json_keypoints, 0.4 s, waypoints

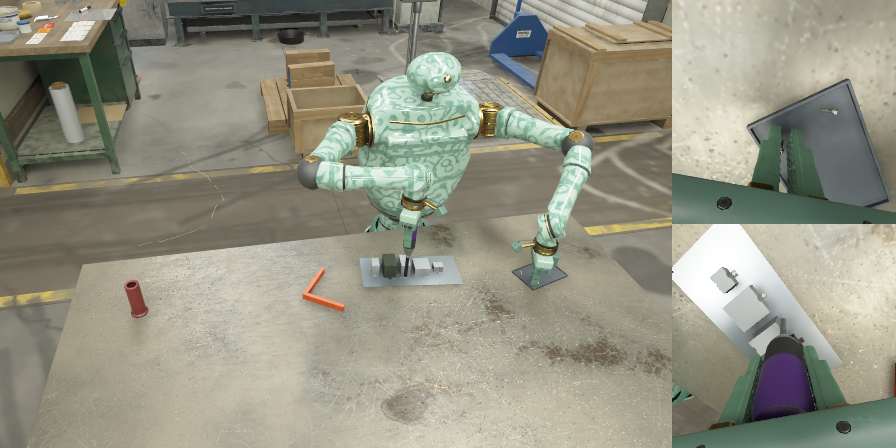R 470 -145 161, 0 1 -100, 84 -54 0, 37. L 563 244 15, 0 0 -100, -91 41 0, 8. Base. Camera 1588 -602 1090, -79 17 -59, 20 98 1
{"right": {"points": [469.6, -145.8, 281.0, 445.9, -129.5, 161.1, 493.6, -160.5, 160.9]}, "left": {"points": [563.8, 243.4, 135.0, 550.7, 249.6, 15.1, 576.2, 238.2, 15.0]}, "base": [0.0, 0.0, 0.000]}

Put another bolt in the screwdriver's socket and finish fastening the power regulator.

{"right": {"points": [470.2, -145.4, 277.4, 453.4, -134.0, 157.4, 487.3, -156.0, 157.4]}, "left": {"points": [564.1, 243.3, 134.6, 550.4, 249.8, 14.7, 576.9, 237.9, 14.5]}, "base": [0.0, 0.1, 0.000]}
